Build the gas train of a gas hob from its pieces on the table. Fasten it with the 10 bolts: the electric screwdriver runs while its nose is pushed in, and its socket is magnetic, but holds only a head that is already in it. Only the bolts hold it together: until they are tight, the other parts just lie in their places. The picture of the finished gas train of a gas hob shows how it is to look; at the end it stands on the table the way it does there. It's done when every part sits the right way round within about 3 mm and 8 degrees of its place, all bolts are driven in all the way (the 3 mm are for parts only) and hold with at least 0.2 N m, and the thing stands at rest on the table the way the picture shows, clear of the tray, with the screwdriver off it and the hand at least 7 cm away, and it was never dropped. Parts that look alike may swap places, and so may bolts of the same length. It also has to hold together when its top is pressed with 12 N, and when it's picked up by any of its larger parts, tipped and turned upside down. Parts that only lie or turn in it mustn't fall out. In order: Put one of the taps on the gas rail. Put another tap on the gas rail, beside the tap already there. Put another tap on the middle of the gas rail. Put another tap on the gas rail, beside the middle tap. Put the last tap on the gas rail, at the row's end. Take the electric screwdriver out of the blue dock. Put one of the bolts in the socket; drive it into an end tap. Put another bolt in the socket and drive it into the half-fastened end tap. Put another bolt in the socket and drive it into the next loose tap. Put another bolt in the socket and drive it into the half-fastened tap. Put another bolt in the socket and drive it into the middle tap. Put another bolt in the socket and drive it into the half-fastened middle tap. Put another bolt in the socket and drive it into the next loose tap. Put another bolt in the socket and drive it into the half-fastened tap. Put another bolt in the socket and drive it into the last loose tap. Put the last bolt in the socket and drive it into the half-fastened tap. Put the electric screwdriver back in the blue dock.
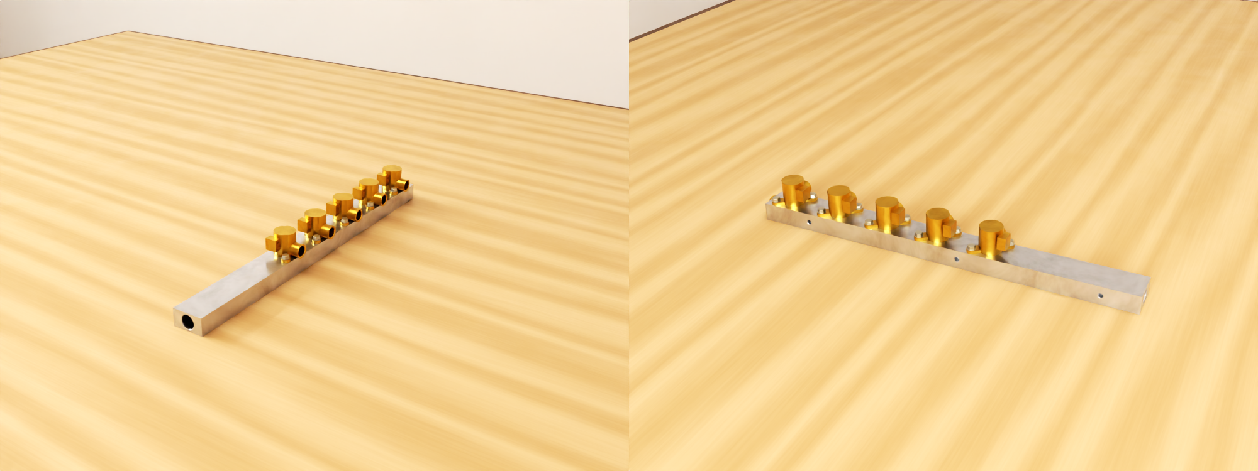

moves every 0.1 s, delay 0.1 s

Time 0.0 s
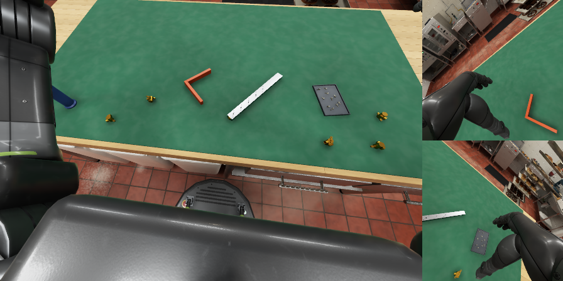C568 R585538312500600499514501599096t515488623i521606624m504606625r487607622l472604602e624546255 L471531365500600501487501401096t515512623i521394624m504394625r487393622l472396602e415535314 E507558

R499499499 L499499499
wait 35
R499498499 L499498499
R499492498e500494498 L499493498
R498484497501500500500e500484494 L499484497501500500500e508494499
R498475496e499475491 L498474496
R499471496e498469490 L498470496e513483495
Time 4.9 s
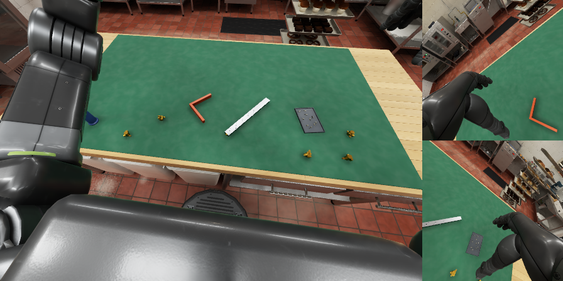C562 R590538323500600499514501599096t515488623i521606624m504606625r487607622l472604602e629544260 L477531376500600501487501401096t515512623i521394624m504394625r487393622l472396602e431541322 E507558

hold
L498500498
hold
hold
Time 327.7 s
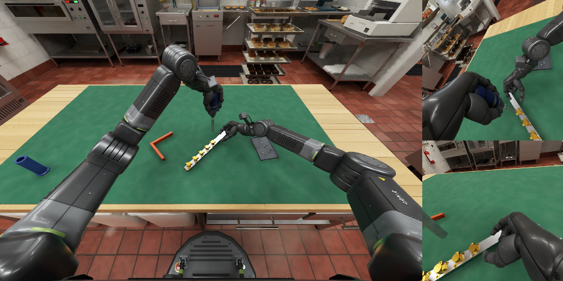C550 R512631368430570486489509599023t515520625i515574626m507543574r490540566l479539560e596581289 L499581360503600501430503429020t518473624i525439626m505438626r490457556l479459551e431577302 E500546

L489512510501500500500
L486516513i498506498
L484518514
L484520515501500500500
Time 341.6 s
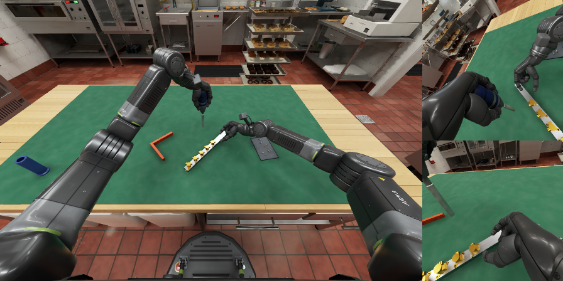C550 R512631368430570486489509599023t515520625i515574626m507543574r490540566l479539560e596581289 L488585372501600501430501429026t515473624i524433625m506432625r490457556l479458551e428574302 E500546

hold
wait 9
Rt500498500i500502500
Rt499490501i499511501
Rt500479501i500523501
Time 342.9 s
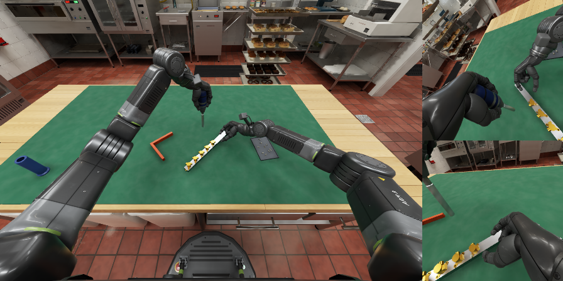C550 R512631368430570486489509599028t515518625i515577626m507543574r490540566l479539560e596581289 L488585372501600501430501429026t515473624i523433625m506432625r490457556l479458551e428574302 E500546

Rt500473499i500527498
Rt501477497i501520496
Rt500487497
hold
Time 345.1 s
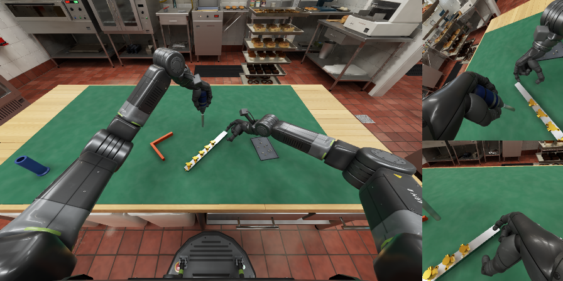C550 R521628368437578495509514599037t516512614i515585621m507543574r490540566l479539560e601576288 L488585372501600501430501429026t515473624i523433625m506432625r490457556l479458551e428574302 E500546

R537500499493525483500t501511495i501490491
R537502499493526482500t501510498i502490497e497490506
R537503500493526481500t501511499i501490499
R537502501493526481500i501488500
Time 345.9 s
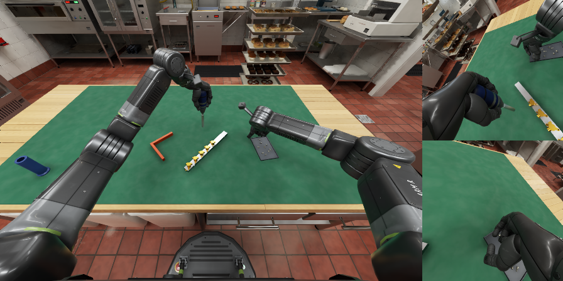C550 R555631370487599507579507561007t517531606i518562608m507543574r490540566l479539560e596570294 L488586372501600501430501429026t515473624i523433625m506432625r490457556l479458551e428574302 E500546

R526510500494519487500t501506496i502487494m500500497r500500497l500500498
R520512499495514490500t502514493i504483491l500500497
R513511499497509493500t502515493i503487493m500500497r500500497
R506510499t499497504i498509506m499500502r500500502l500500502
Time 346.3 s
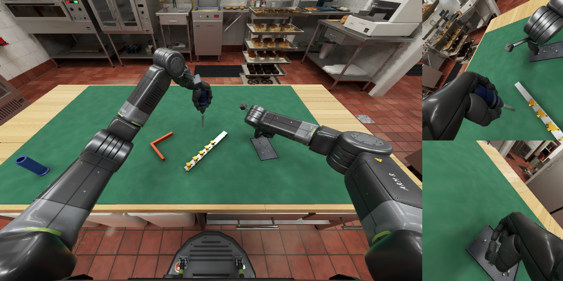C550 R564636370502600501590498543000t519538602i520550603m507543571r490540563l479539557e589570297 L488585372501600501430501429026t515473624i523433625m506432625r490457556l479458551e428574302 E500546

R502508499i498510505r500500502l500500502
R500505499t499495503m500500502
Rt500498501m500500502r500500501l500500501
Rr500500501
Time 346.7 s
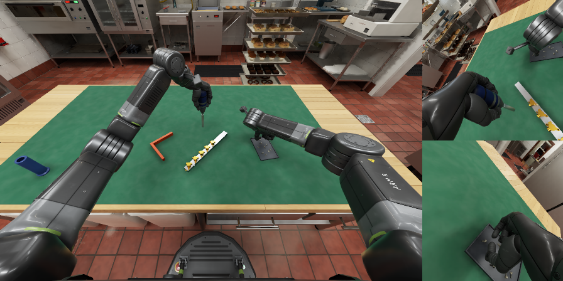C550 R565638370503600501591497542002t517534606i518560607m506543573r490540565l479539559e588572298 L488585372501600501430501429026t515473624i523433625m506432625r490457556l479458551e428574302 E500546

hold
R499498499
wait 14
Lm499517493
hold
hold
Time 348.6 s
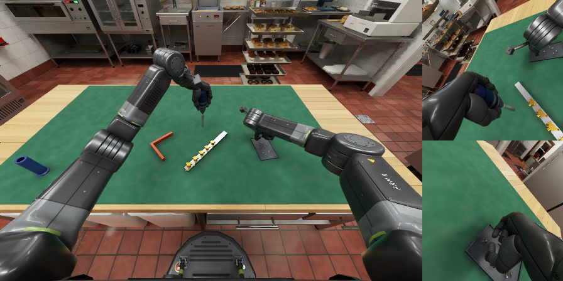C550 R565638370503600501591497542003t518534606i518560608m506543574r490540566l479539560e588572298 L488585372501600501430501429026t515473624i523433625m506432625r490457556l479458551e428574302 E500546

hold
hold
hold
hold
hold
Lt503469488
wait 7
R499500500
R499502501
R498504502
R498504502
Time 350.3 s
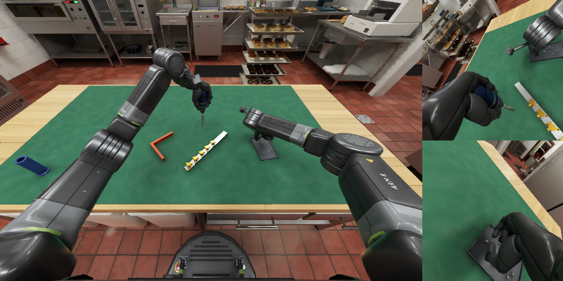C550 R565639371503600501591497542003t518534606i518560608m506543574r490540566l479539560e587572298 L488585372501600501430501429026t515473624i523433625m506432625r490457556l479458551e428574302 E500546

R498504501
R499504501
R499504501
R499504500 Lt502469488
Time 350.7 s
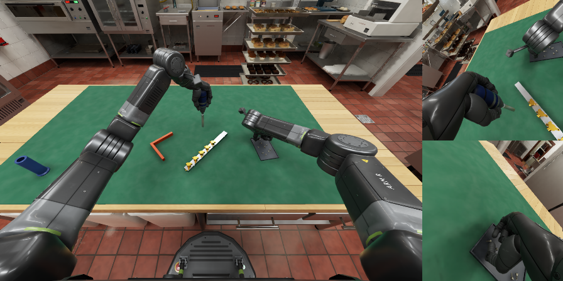C550 R564641372503600501590497542003t518534606i518560608m506543574r490540566l479539560e586573298 L488585372501600501430501429026t515473624i523433625m506432625r490457556l479458551e428574302 E500546

R499504499
R499504499
R500505499 Lt503469488
R500505499
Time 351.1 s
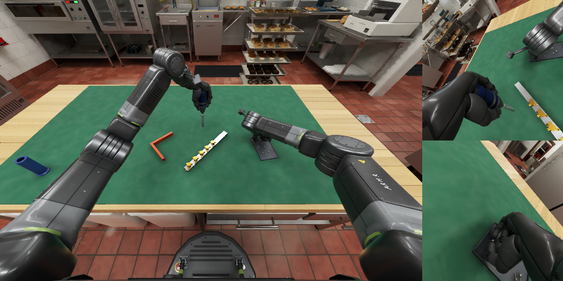C550 R564644372503600501590497542003t518534606i518560608m506543574r490540566l479539560e585574298 L488585372501600501430501429026t514473624i523433625m506432625r490457556l479458551e428574302 E500546

R500505499
R500498499
hold
R500498499t500499501
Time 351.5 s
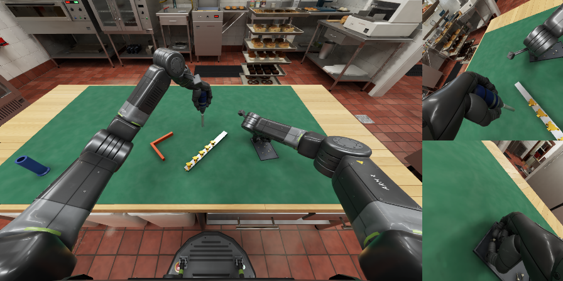C550 R564645372503600501590497542002t518534606i518560608m506543574r490540566l479539560e584575298 L488586372501600501430501429026t514473624i523433625m506432625r490457556l479458551e428574303 E500546

hold
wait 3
R500500499
R500502499
R499503499
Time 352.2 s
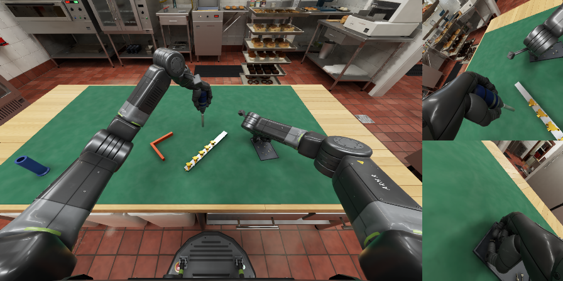C550 R564645372503600501590497542003t518534606i518560608m506543574r490540566l479539560e584575298 L488585372501600501430501429026t514473624i523433625m506432625r490457556l479458551e428574302 E500546

R500502499t500501500i500499500
hold
R500501499t501503499i501496499m500500498r500500498l500501498
Rt501506498i501495498m500500497r500500497l500500497
Ri501495498m500500497l501500497
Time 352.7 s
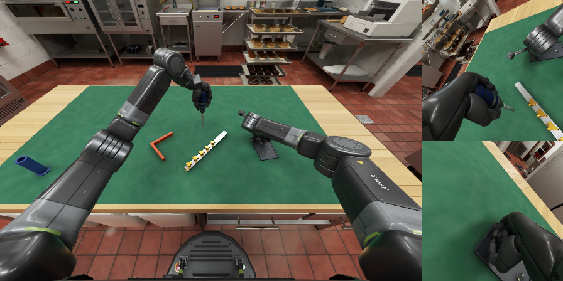C550 R564645373503600501591497542001t517535605i518559607m506543574r490540565l479539559e584575298 L488586372501600501430501429026t514473624i523433625m506432625r490457556l479458551e428574303 E500546

Rm500500497r500500497l501500497
Rt500502500i500498500m500500497r500500497
R499500498m500500497l500500498
Rt500502500i500497500m500500497r500501497l500500498
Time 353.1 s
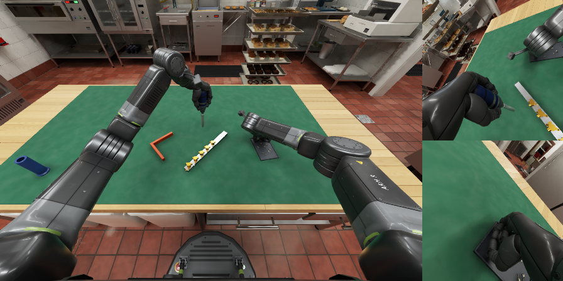C550 R564645372503600501591497542000t518540604i519555605m506543569r490540561l479539555e584575298 L488585372501600501430501429026t514473624i523433625m506432625r490457556l479458551e428574302 E500546

R500501499t500503499m500500497l500500498
R500501499m500500497r500501497l500501498
Ri501497499m500500497
Rt500504499i501496499m500501498r500501498l500501499
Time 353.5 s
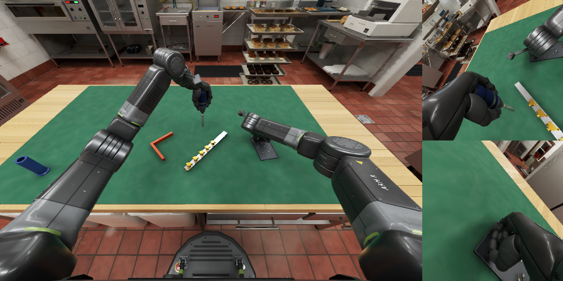C550 R564645372503600501591497542000t518541604i519554606m506543566r490541558l479540553e584575298 L488585372501600501430501429026t514473624i523433625m506432625r490457556l479458551e428574302 E500546

Rm500501498l500501499
Rr500501499
R499501499m500501499r500501499l500501499
hold
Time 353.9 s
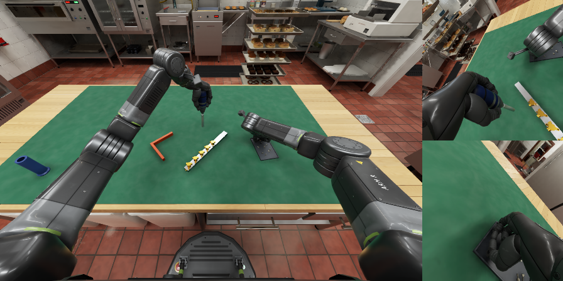C550 R564645373503600501591497542000t518541605i520554606m506545563r490542556l479541551e584575298 L488585372501600501430501429026t514473624i523433625m506432625r490457556l479458551e428574303 E500546

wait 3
Rt500503498
R499500499t500502499i500497499
R499498499i500498499
R499492499
R500485499t500501500i500499500m500500501r500500501l500500501 Lm500517493
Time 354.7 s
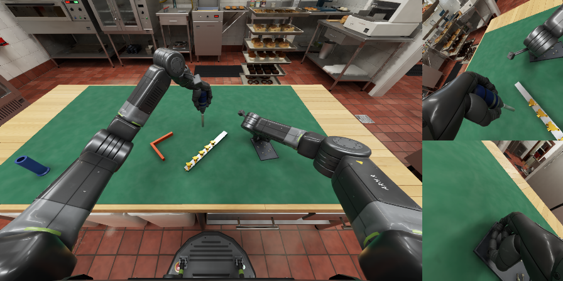C550 R564644372503600501590497543000t518541605i519554607m506545563r490543556l479542551e584575298 L488586372501600500430501429026t514473624i523433625m506432625r490457556l479458551e428574302 E500546

R500479499m500500502
R500478498i500498500r500500502l500499502
R499481498i500498499m500500502
R499484498t500502499
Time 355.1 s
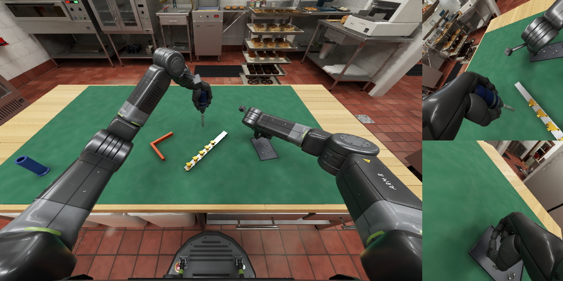C550 R564637372503600501590497542000t518540605i519554607m506545565r490542558l478541553e587572298 L488585372501600501430501429026t514473624i523433625m506432625r490457556l479458551e428574302 E500546

R499489499
hold
Rr500499500
hold
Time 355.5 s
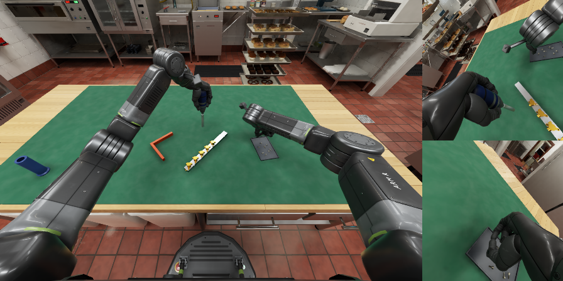C550 R564634372503600501591497542000t518541605i519554607m506545565r490542558l478541553e587571298 L488585372501600501430501429026t514473624i523433625m506432625r490457556l479458551e428574302 E500546

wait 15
R499497499500498500500
R498496498500496500500i500498499
R496495497500493500500
R494494496500490500500
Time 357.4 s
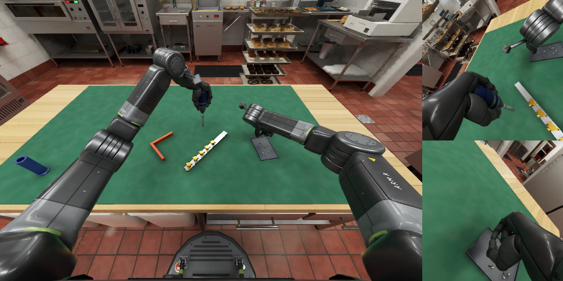C550 R563634372503600501589497546000t518541605i519554607m506545565r490542558l478541553e588570298 L488585372501600501430501429026t514473624i523433625m506432625r490457556l479458551e428574302 E500546

R492492495500487500500
R490490494500485500500e511492496
R489488494500482500500
R488487494499479500500
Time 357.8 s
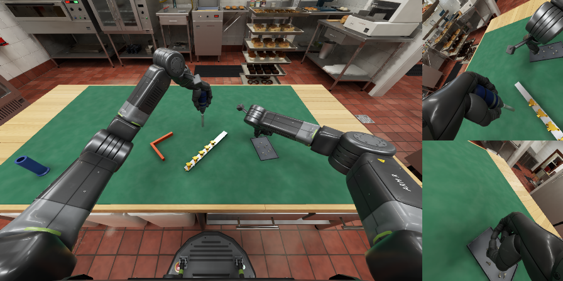C550 R561632370503600501581497559000t518541605i519554607m506545565r490542558l478541553e592569296 L488585372501600501430501429026t514473624i523433625m506432625r490457556l479458551e428574302 E500546

R487487493499477500500
R486487492499476501500
R485486492500476501500
R485486492500476500500e514490493
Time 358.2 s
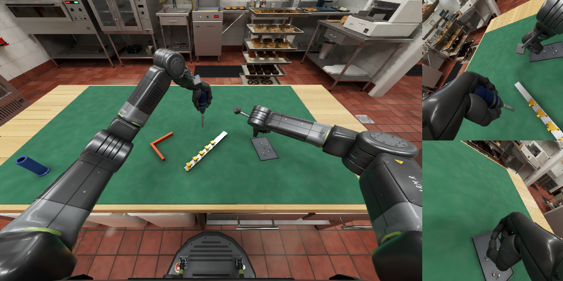C550 R555627368502600501555498583000t518541605i519554607m506545565r490542558l478541553e600565293 L488586372501600500430501429026t514473624i523433625m506432625r490457556l479458551e428574302 E500546

R485486492500476500500
R485487492499476500500
R485487492499476501500
R484487492499476501500
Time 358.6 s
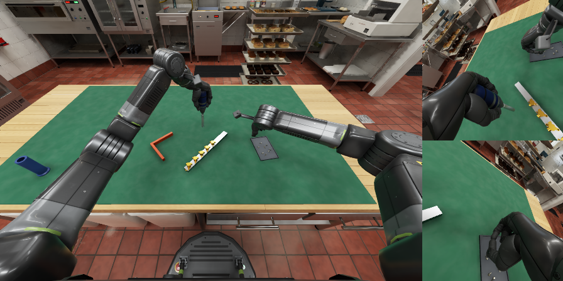C550 R549621365502600501524499597000t518541605i519554607m506545565r490542558l478541553e605562290 L488586372501600501430501429026t514473624i523433625m506432625r490457556l479458551e428574302 E500546

R485487492499476500500
R485486493500476500500e507490496
R486486493500476501500
R485486493500476501500
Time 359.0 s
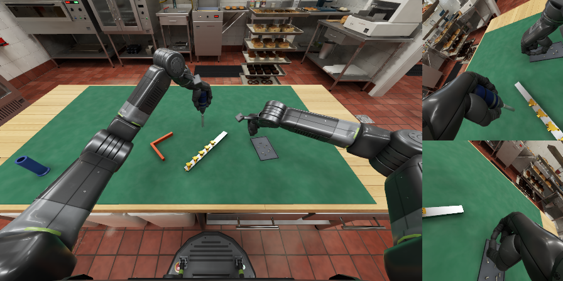C550 R543617362502600500491500600000t518541605i519554607m506545565r490542558l478541553e608558288 L488586372501600501430501429026t514473624i523433625m506432625r490457556l479458551e428574302 E500546

R485487493500477499500i501497499 Li498516495
R484488494501478498500
R484488495502480496500
R483489496504483494500
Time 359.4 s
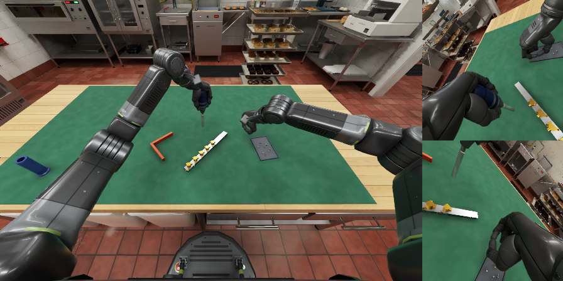C550 R538613360503600501463500593000t518540606i519554607m506545566r490542558l478541553e608556288 L488586372501600501430501429026t514473624i523433625m506432625r490457556l479458551e428574302 E500546

R482490496506486491500t500502499
R482492496508488489500i500498498 Lt504469489
R481493497511490487500e485492512
R480495498513493485500
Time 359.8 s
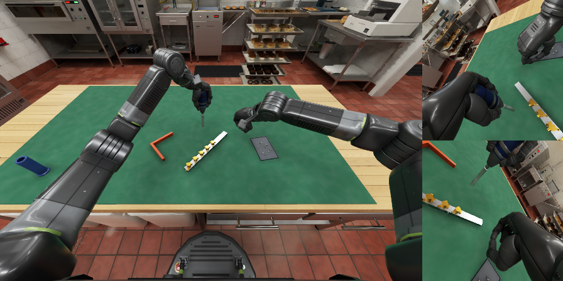C550 R531609359515598512443498582000t518540606i519553607m506545566r490542558l478541553e604553292 L488586372501600501430501429026t514473624i523433625m506432625r490457556l479458551e428574302 E500546

R479497498514495483500 Lt503469488
R479498499515496482500 L500498499
R478498500516497482500 L502495500
R478498501517497483500 L505490500
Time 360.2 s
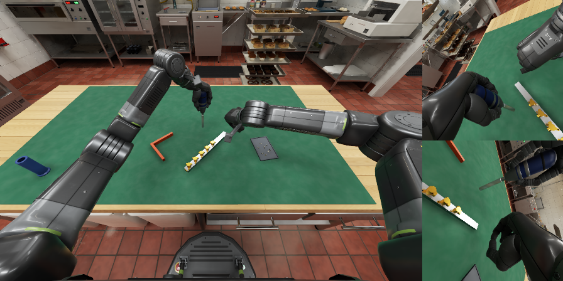C550 R524608360535588533436497577000t518540605i519554607m506545566r490542558l478541553e594553298 L488586372501600500430501429026t514473624i523433625m506432625r490457556l479458551e428574303 E500546

R478498500517497483500 L509484501
R479498500517497482500e465500516 L513478503
R480499500516497482500 L517472504501500499500
R481499502516497482500 L519469504
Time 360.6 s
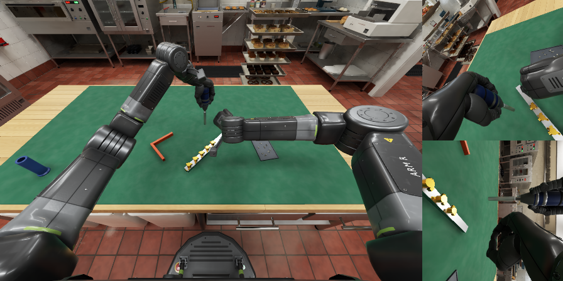C550 R516606361552567553432495573000t518541605i519554607m506545566r490542558l478541553e581553304 L493580373501600500430501429026t514473624i523433625m506432625r490457556l479458551e433569305 E500546

R480500502517496482500 L521466505
R481501501517496482500 L521467505501500499500
R483501501516497482500 L521470502
R485501502515497483500 L521474499
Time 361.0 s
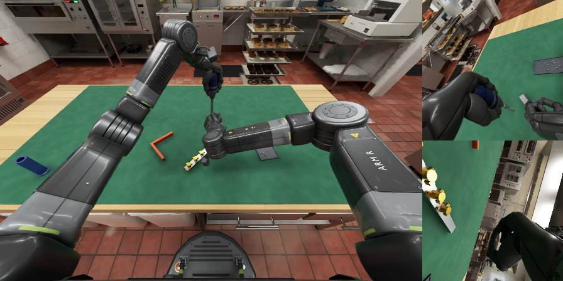C550 R509605363562539568427496569000t518541605i519554607m506545566r490542558l478541553e567555307 L501567376502600501430502429026t514473624i523433625m506432625r490457556l479458551e442558307 E500546

R487500504513497486500 L520479494
R490499505512498488500 L520485489
R493498505510498490500e488513499 L519493483
R496499505508498491500e495517498 L519498479
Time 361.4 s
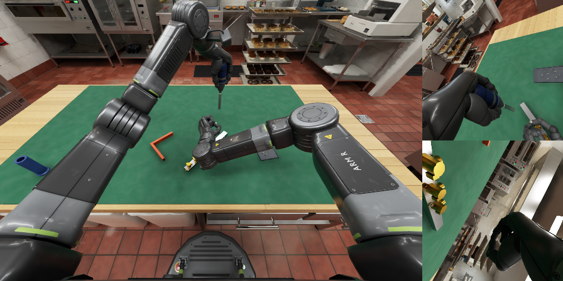C550 R504604365565513575425498566000t518541605i519553607m506545566r490542558l478541553e559559308 L509560373503600502430503429026t514473624i523433625m506432625r490457556l479458551e447554308 E500546

R499499505505499494500e500515498 L515501479
R500498504504499496500 L512501482
R501497503 L508500486
R502497503501500499500 L505499490
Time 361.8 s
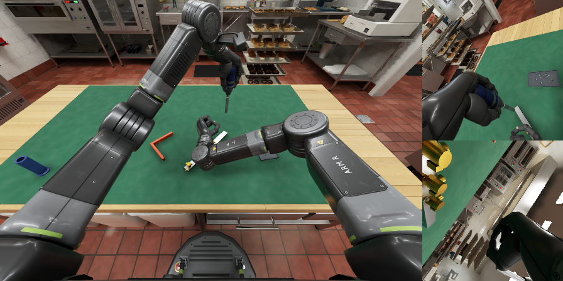C550 R503604367564503576424499564000t518541605i519553607m506545566r490542558l478541553e559562307 L515561366502600502430503429026t514473624i523433625m506432625r490457556l479458551e448558307 E500546

hold
hold
L500498499
hold
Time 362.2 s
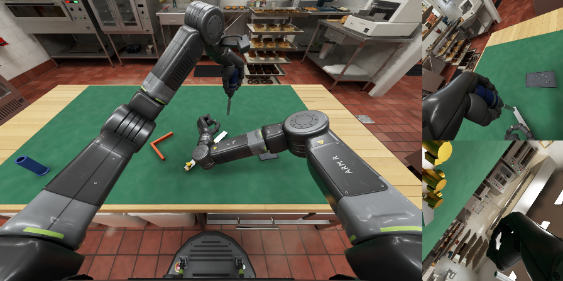C550 R504603368565502576424499565000t518541605i519553607m506545566r490542558l478541553e559562307 L516561365502600502430503429026t514473624i523433625m506432625r490457556l479458551e448558307 E500546

hold
hold
hold
R500499499
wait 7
Rt501502500
hold
hold
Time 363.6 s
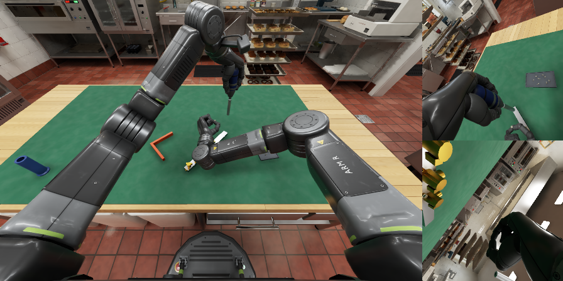C550 R504604368565502576424499565000t518541606i519553607m506545566r490542558l478541553e559562307 L516561365502600502430503429026t514473624i523433625m506432625r490457556l479458551e448558307 E500546

Rt500502499
hold
Ri500498499
hold
hold
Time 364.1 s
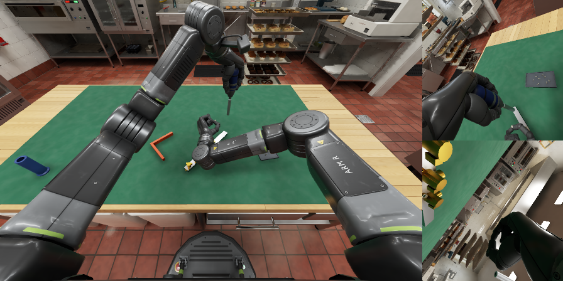C550 R504604368565502576424499565000t518541606i519553607m506545566r490542558l478541553e559562307 L516561365502600502430503429026t514473624i523433625m506432625r490457556l479458551e448558307 E500546

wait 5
L499498499
L496498499500502500500
L492499500500505499500
L486500501500509499500
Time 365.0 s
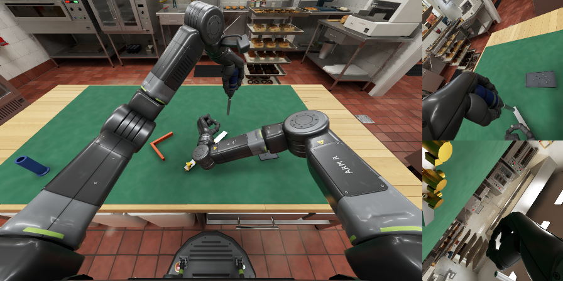C550 R504604368565502576424499565000t518541606i519553607m506545566r490542558l478541553e559562307 L515561365502600502429503429026t514473624i523433625m506432625r490457556l479458551e448558307 E500546

L482502502500512500500
L478502502500514500500
L478502502500514499500
L480502502500512499500
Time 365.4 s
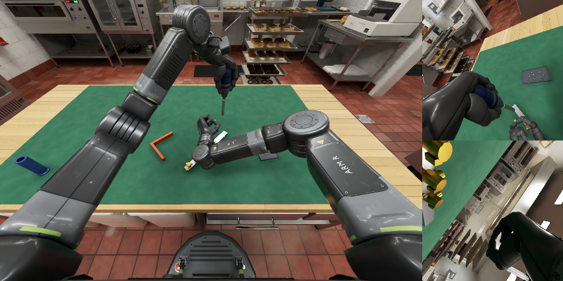C550 R504604368565502576424499565000t518541606i519553607m506545566r490542558l478541553e559562307 L508563366503600501418503443026t514473624i523433625m506432625r490457556l479458551e442560307 E500546

L485503501500510500500
Rt500503498 L491502500500507500500
L496501499
hold
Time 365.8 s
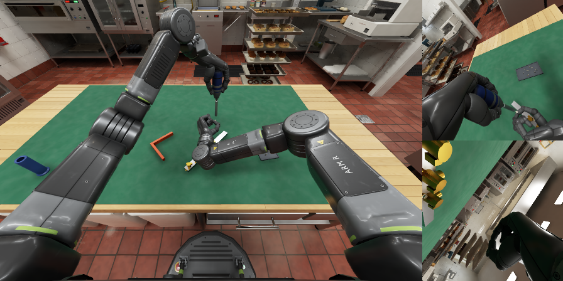C549 R508606372564502577423499564000t518541606i519553607m506545566r490542558l478541553e563564311 L506566371504600500412504453026t514473624i523433625m506432625r490457556l479458551e444562310 E500546

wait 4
L500498498
hold
hold
hold
Lt502469488
hold
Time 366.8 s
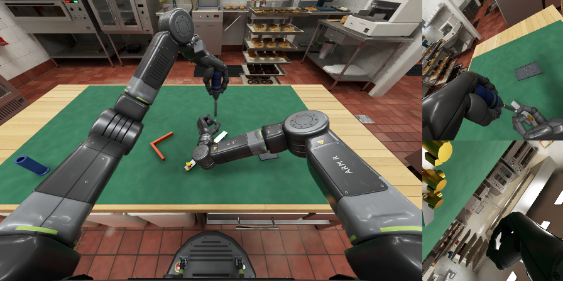C550 R504604368565502576424499565000t518541606i519554607m506545566r490542558l478541553e559562307 L502565367504600500411504454026t514473624i523433625m506432625r490457556l479458551e439561307 E500546

hold
hold
hold
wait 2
Ri500498500
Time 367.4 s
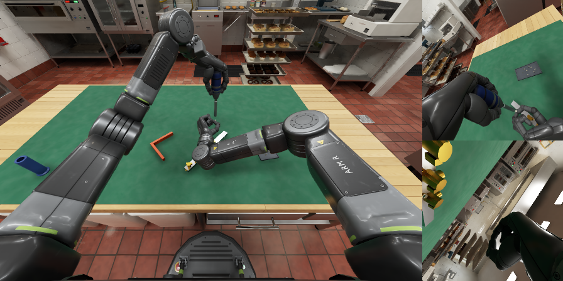C550 R504604368565502576424499565000t518541606i519554607m506545566r490542558l478541553e559562307 L502565367504600500411504454026t514473624i523433625m506432625r490457556l479458551e439561307 E500546

hold
hold
hold
hold
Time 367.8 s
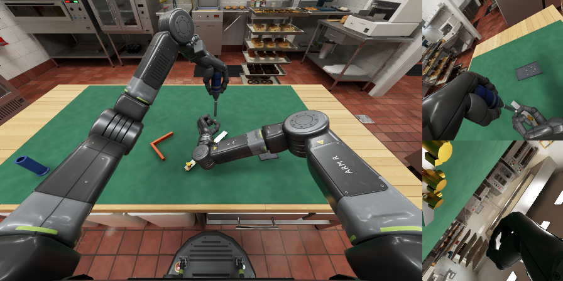C550 R504604368565502576424499565000t518541606i519554608m506545566r490542558l478541553e559562307 L502565367504600500411504454026t514473624i523433625m506432625r490457556l479458551e439561307 E500546

hold
Lt503469489
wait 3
Rt500502499
R500496498
R500493498
R501489498
R501487499
